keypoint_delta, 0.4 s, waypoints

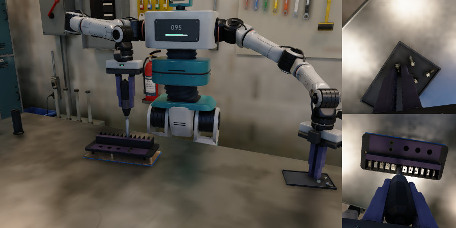R -171 296 1094, 1 100 0, -97 1 25, 33. L 477 479 877, 0 100 0, 52 0 -86, 9. Base. Camera 495, 0 29 96, 100 0 0

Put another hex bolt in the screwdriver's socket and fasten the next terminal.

R500501500469499507532499490 L500500500495500509505500493 B500500500
